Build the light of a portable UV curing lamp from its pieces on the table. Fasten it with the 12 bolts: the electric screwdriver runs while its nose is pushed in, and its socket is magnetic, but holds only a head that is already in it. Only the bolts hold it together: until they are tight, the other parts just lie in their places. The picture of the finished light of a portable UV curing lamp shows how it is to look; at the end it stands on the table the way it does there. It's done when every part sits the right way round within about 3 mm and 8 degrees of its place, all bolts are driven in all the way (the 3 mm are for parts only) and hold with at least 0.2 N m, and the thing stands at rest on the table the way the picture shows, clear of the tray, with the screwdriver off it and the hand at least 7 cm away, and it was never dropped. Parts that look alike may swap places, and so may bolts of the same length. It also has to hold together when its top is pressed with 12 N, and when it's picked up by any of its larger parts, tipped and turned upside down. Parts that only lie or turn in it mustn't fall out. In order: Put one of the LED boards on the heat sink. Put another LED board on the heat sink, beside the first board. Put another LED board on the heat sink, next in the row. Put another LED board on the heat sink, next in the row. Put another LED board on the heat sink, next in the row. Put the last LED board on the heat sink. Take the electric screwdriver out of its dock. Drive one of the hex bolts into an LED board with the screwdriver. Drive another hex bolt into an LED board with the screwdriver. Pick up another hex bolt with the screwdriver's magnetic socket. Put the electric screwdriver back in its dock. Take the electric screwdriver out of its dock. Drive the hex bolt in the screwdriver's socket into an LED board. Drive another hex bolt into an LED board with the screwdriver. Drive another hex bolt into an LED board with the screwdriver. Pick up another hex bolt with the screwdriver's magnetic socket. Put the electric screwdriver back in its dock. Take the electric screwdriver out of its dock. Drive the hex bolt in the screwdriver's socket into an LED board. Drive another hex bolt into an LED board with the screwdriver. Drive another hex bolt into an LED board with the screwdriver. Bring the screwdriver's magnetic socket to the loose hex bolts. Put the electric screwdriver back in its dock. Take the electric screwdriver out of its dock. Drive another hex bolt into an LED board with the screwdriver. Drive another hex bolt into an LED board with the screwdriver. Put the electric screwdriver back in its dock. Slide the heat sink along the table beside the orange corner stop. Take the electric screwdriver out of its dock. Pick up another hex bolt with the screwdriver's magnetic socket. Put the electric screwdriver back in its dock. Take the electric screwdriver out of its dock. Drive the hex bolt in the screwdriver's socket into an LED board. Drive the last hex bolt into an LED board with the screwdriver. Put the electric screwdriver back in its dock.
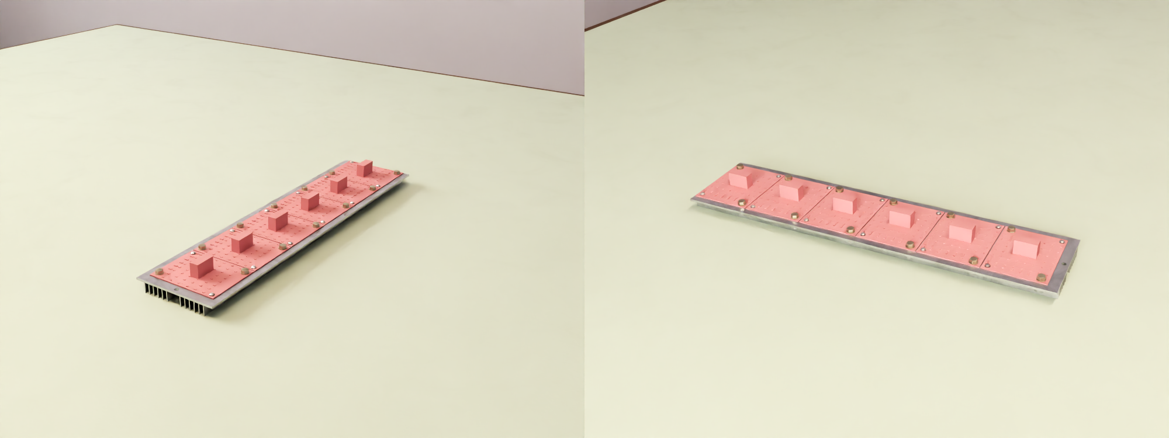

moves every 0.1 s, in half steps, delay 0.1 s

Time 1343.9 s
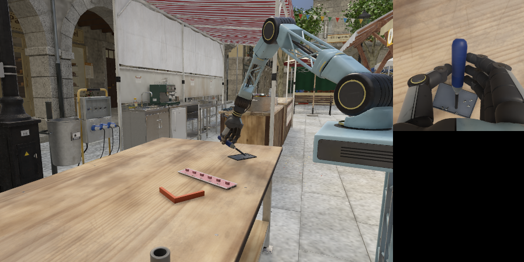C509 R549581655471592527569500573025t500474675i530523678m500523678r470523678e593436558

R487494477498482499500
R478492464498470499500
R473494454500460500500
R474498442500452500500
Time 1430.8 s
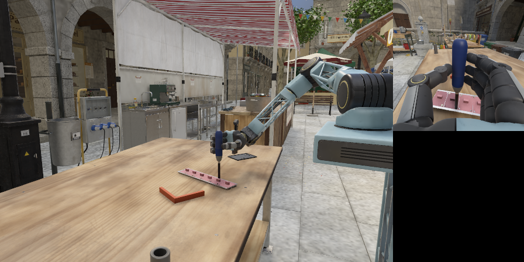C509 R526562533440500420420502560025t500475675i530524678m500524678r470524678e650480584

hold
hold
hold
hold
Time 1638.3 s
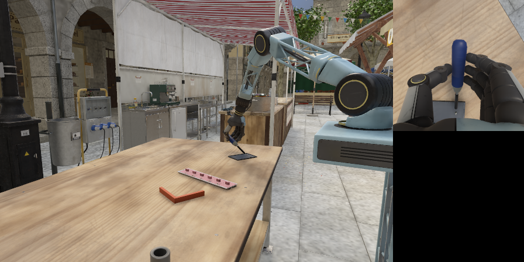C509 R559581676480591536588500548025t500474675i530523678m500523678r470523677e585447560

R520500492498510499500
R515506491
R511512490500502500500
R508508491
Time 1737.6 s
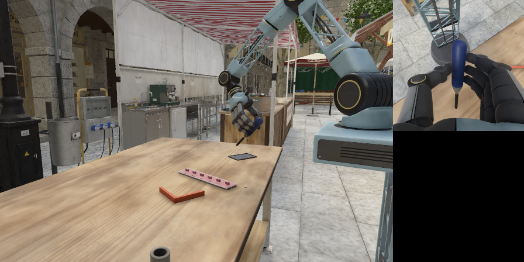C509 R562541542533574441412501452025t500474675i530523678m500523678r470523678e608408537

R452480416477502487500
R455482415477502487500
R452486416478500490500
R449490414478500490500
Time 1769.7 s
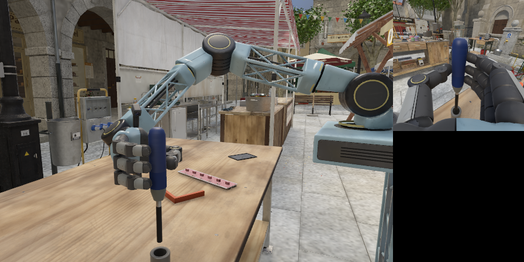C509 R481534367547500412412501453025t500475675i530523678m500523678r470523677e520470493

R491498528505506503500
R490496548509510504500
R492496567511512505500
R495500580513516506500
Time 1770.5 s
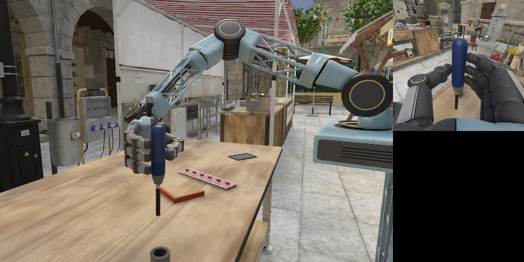C509 R478536393529518406404500471025t500475675i530523678m500523678r470523677e532454510

R498512590518518505500m500486495r500487496
R498512590518518505500i500487496
R499510588519518503500t500524490
R496512590518518502500
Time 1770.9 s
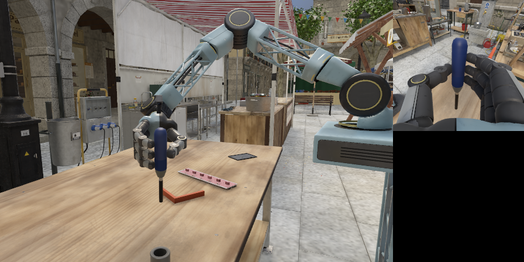C509 R477539413515531406401500485025t500475675i530523678m500523677r470523677e542443518

R490516592518518502500
R486520594519518500500
R486518594520520499500
R487516592519520500500
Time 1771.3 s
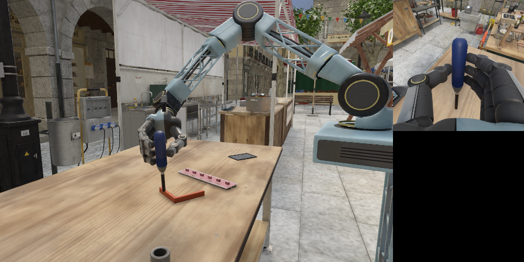C509 R474543433501543410400501499025t500475675i530523678m500523677r470523677e552435523

R485516593519518500500
R480518592518518498500
R477520593518518498500
R478520596518518498500e514480493
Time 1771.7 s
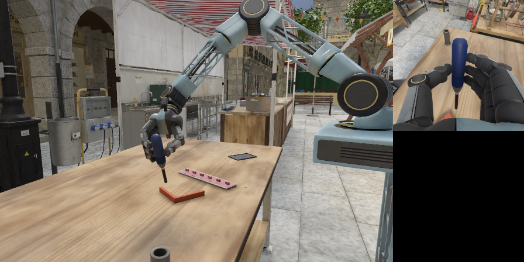C509 R470548453489555417401501513025t500475675i530523678m500523677r470523677e558429525

R480520599519520496500
R482524601519520496500
R481526602519520496500
R478524603519520496500
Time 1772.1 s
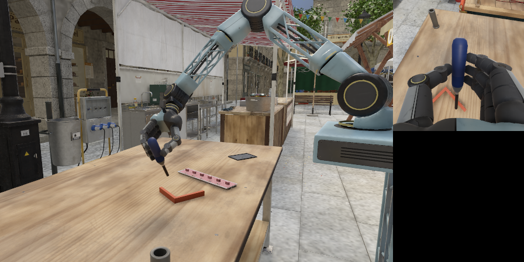C509 R466553475480566427404501527025t500475675i530523678m500523677r470523677e561426524

R477522600519520493500
R482520601516524494500
R490518599513532494500
R503514598511538495500
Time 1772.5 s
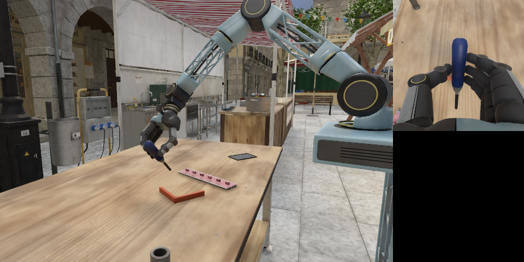C509 R461558497472575440410501543025t500475675i530523678m500523677r470523677e562426525

R518510596511546495500
R529510598508550496500
R534508601505552496500
R533508606505552496500
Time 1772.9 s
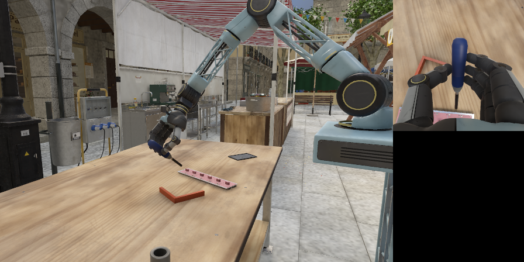C509 R464561519457579457430500571025t500475675i530523678m500523677r470523677e568422527

R533506606505550496500e533480508
R537504603503548495500
R544506601503546495500
R549506597503546495500
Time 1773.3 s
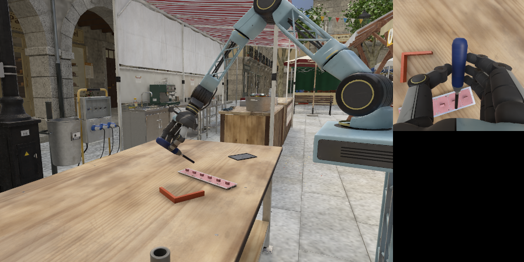C509 R472563542447582477460501592025t500475675i530523678m500523677r470523677e576418530

R549502592502544497500
R549504592501544496500
R553506595502542494500
R554506593502540494500
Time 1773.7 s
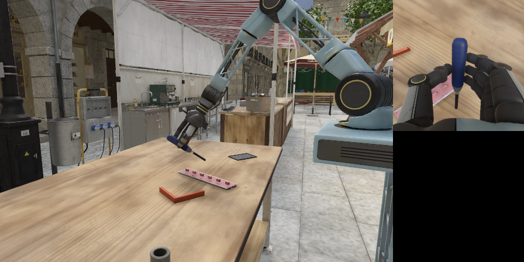C509 R482565563445583495493501600025t500475675i530523678m500523677r470523677e583416533

R556506594501540496500
R555506598501540496500e506500502
R556504594501540496500
R557500592501540496500
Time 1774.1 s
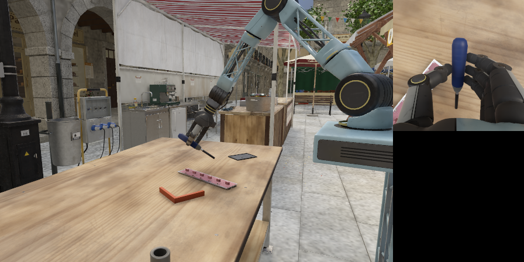C509 R495566585449585511523501597025t500475675i530523678m500523677r470523677e586416535

R562500596501538496500
R563500597501538496500
R563498594499538494500
R565498591499538494500
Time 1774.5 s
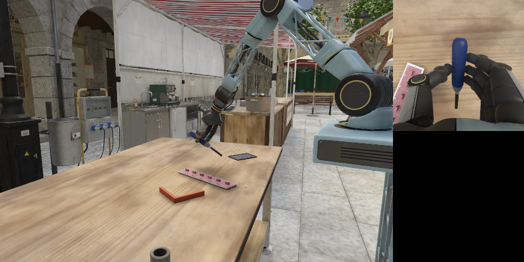C509 R508567605456587524549501587025t500475675i530523678m500523677r470523677e585416534

R567502587501538496500e462514489
R574508584499538497500
R579508583498538496500
R583506581498538496500
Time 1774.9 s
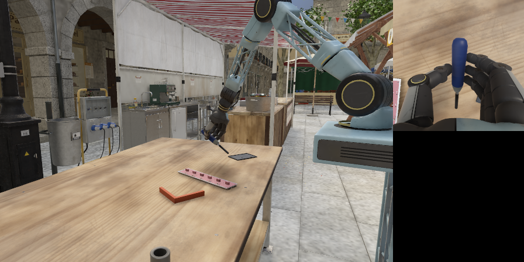C509 R523568625466588534572501570025t500475675i530523678m500523677r470523677e578419532

R583504578498536496500
R585502575498536496500
R589504573498538496500
R588504570498538496500
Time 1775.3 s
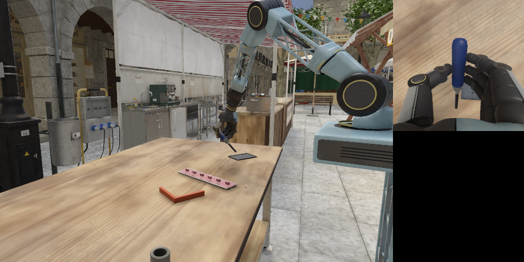C509 R542569642478589539588501548025t500475675i530523678m500523677r470523677e571425534

R592508568498538496500
R592508568498538496500e468552520
R590506567498538499500
R588506563498536499500e479556529
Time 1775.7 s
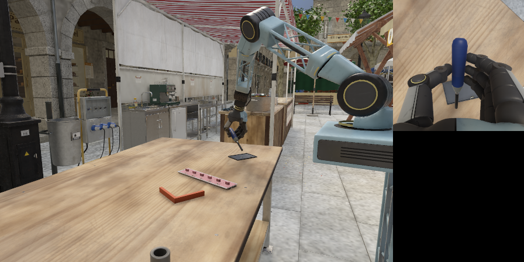C509 R562571657491591541598500521025t500475675i530523678m500523677r470523677e565434538

R589512554497534498500
R577522543498528499500
R561530531498522499500
R545534520500516500500
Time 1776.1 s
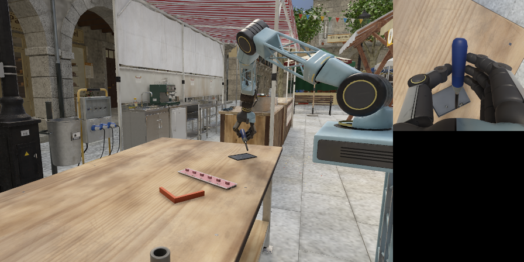C509 R579575668500592540600500498025t500475675i530523678m500523677r470523677e563446545

R528534509501508498500
R518522505501504498500
R507508500500502500500
R501500498
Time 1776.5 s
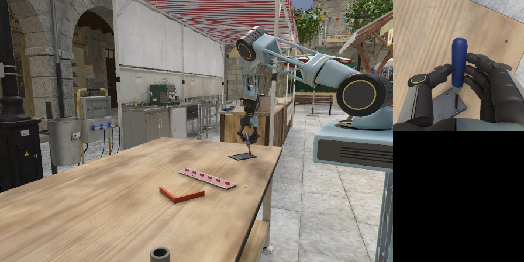C509 R585581670503592540600500492025t500475675i530523678m500523677r470523677e563452549

hold
hold
hold
R500498500
hold
hold
hold
hold
hold
hold
hold
hold
hold
hold
hold
Rr500486495
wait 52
Ri500488496
hold
hold
hold
hold
hold
hold
hold
hold
hold
hold
hold
hold
hold
hold
hold
hold
hold
hold
hold
hold
hold
hold
hold
hold
hold
hold
hold
hold
hold
hold
hold
hold
hold
hold
hold
hold
hold
hold
hold
hold
hold
hold
hold
hold
hold
hold
hold
hold
Ri500488497
hold
hold
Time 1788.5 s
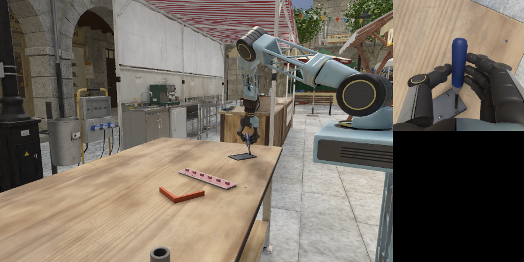C509 R585581670503592540600500492025t500475675i530523678m500523677r470523677e563452549

Ri500488496
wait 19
R502498497
R503498492500502500500
R503500488498504499500
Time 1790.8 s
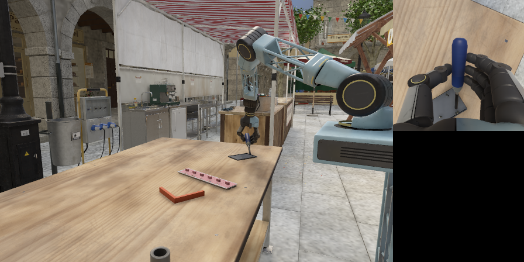C509 R585581670503592540600500492025t500475675i530523678m500523677r470523677e563452549

R501502484497504501500
R502506482
R504506486500502500500
R500506488
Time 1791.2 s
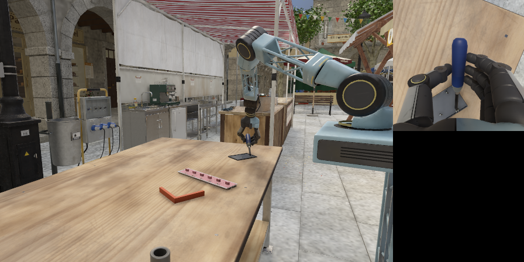C509 R586582667504592539599500489025t500475675i530523678m500523677r470523677e563451548

R495504489
R498500489
R498498489
R498500489
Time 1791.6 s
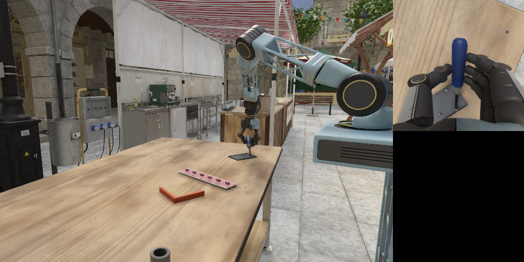C509 R586584665505592539599500489025t500475675i530523678m500523677r470523677e562451548

R497500491
R496498492
R493498493
R491500492
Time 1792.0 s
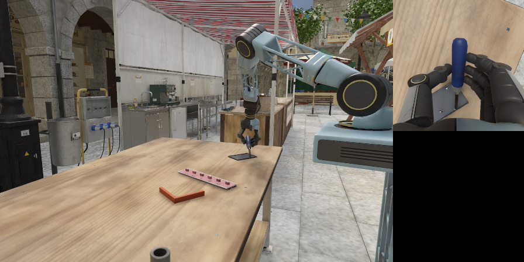C509 R585584663504592539599500489025t500475675i530523678m500523677r470523677e562450546

R493500493500502500500
R499498490500510500500
R510496488500520500500
R517496485500526500500
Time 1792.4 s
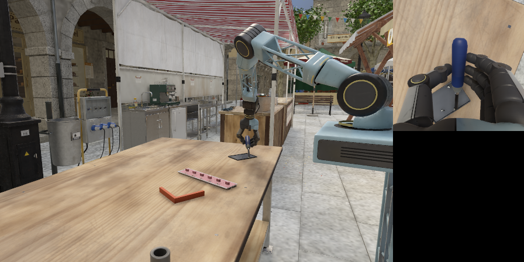C509 R584584661506592539599500486025t500475675i530523678m500523677r470523677e559450545

R522496485500530500500
R520496484500532500500e455536478
R517498482498530499500
R509498482499524497500
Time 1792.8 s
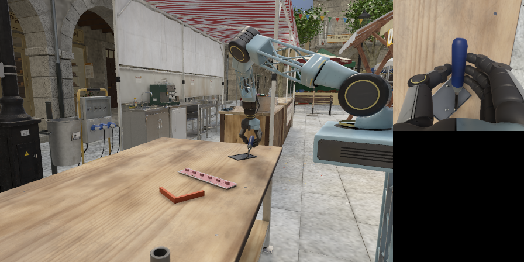C509 R588584658513592536594501465025t500475675i530523678m500523677r470523677e552455541

R501498484501514498500
R493498486500506500500
R490498489500504500500
R491500492498504499500
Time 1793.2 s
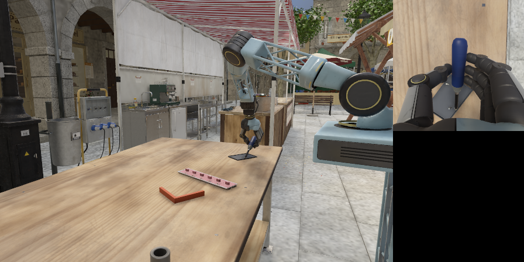C509 R588584654518592535589500454025t500475675i530523678m500523677r470523677e547459537

R489498491
R489498491500502500500
R490498489500504500500
R490500489500504500500
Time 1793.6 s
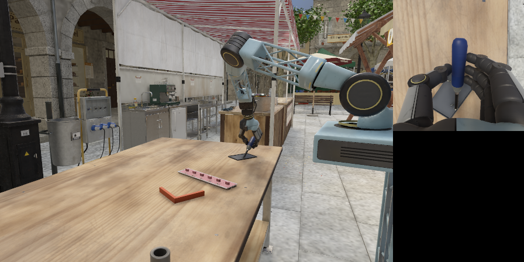C509 R586584653519592534588500452025t500475675i530523678m500523677r470523677e544460535

R489500491i500487496
R489498491500504500500
R490496489500506500500
R494498487500508500500
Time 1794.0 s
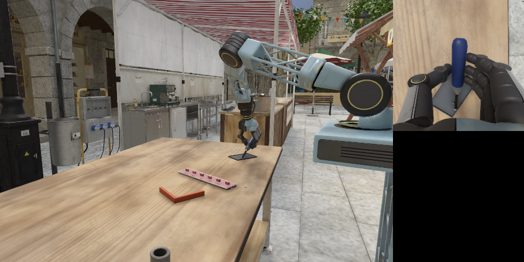C509 R584584650520592533586500449025t500475675i530523678m500523677r470523677e542461532

R503496485500512500500
R505496484500516500500
R505496482500516500500
R505498482500514500500m500487496
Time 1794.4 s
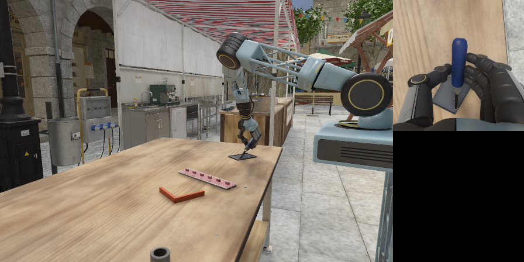C509 R584583647522592532581500442025t500475675i530523678m500523677r470523677e539463529

R507498483500514500500
R504500486500510500500
R502500489498506499500
R501498491
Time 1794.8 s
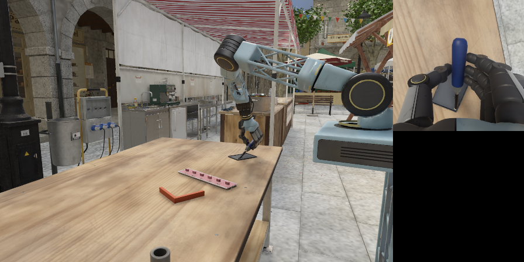C509 R585584644525592530576501434025t500475675i530523678m500523677r470523677e537464527

R500498493
R499500494500500500500
R496500495t500525490
R494502494
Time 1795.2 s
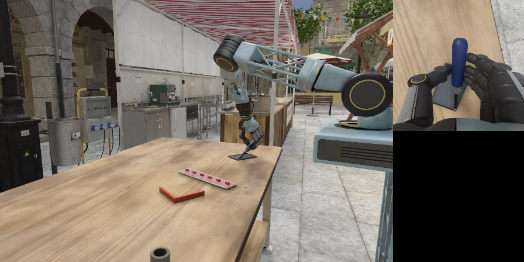C509 R586584643526592529574500433025t500475675i530523678m500523677r470523677e536465526

R493504493
R493506493
R491506492r500487496
hold
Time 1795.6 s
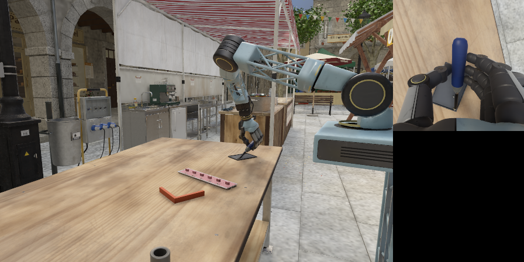C509 R585584642526592529574500433025t500475675i530523678m500523677r470523677e536465526

R494502491
R494502491
hold
hold
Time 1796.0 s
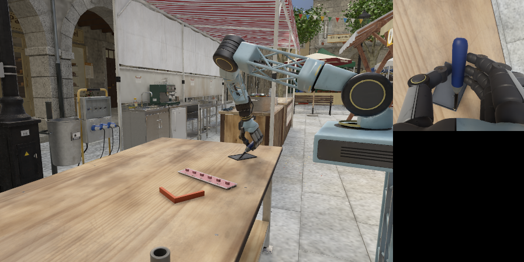C509 R585584642526592529574500433025t500475675i530523678m500523677r470523677e535465525

hold
hold
Ri500486495
hold
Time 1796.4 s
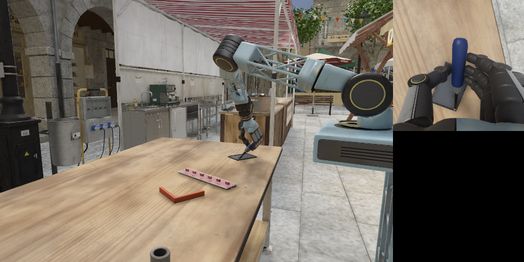C509 R585584642526592529574500433025t500475675i530523678m500523677r470523677e535465525

hold
hold
hold
R495502497
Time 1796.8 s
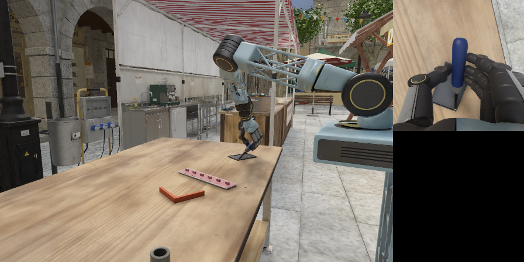C509 R585584642526592529574500433025t500475675i530523678m500523677r470523677e535465525

R497500498
R499496502
R502490504
R508486510
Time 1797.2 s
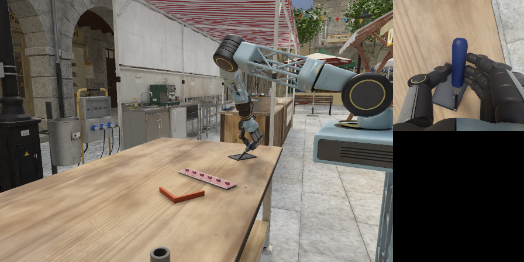C509 R585584643526592529574500433025t500475675i530523678m500523677r470523677e536465526

R515484514500500500500
R515486514
R511490509
R505494503
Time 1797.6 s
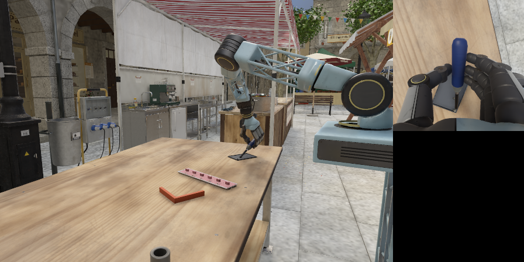C509 R587581645526592529574500433025t500475675i530523678m500523678r470523678e537464528

hold
R500498500
hold
hold
hold
hold
hold
hold
hold
hold
hold
hold
hold
hold
hold
Rt500524490
hold
hold
hold
hold
hold
hold
hold
hold
hold
hold
hold
hold
hold
Rr500486495
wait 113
R501498496500504500500
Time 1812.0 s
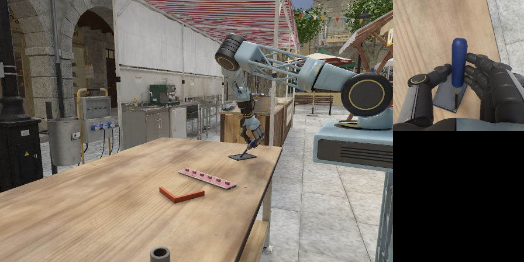C509 R588581645526592529574500433025t500475675i530523678m500523678r470523678e538464528

R504500491500508500500
R504504483500512500500
R504506479500514500500
R499508483500510500500
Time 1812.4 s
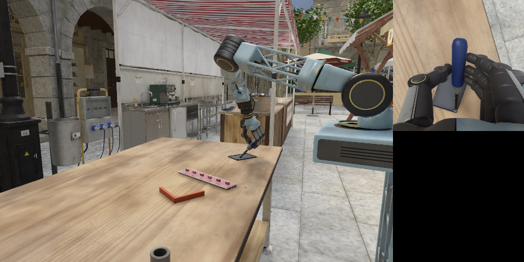C509 R589582643528592527570500428025t500475675i530523678m500523677r470523678e536465527

R497510491
R496508495
R498502496
R497498493
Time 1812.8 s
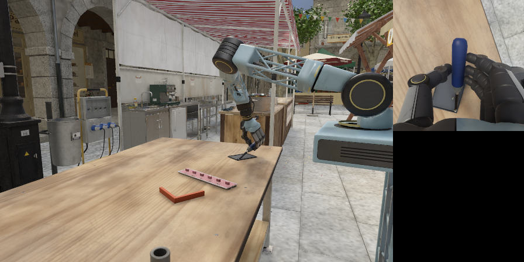C509 R588584641529592526567500426025t500475675i530523678m500523677r470523677e535467526

R497498493
R497500493
R496502495
R496502495
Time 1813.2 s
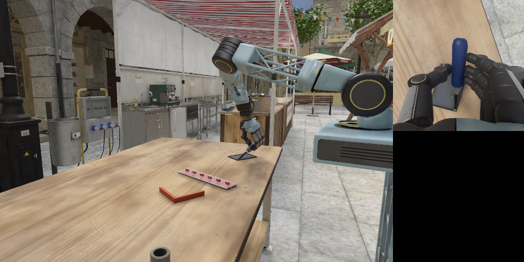C509 R588584640529592526567500426025t500475675i530523678m500523677r470523677e534467525

R496502495
R493502493e494508494
R492502495
R493502493
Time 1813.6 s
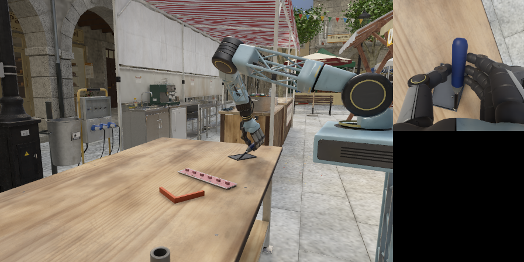C509 R587585639529592526567500426025t500475675i530523678m500523677r470523677e534467524

R493502493
hold
hold
hold
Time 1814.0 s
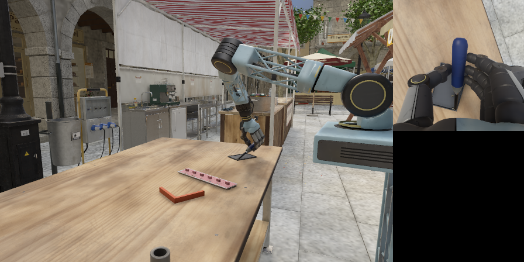C509 R587585639529592526567500426025t500475675i530523678m500523677r470522677e534468524

hold
hold
hold
hold
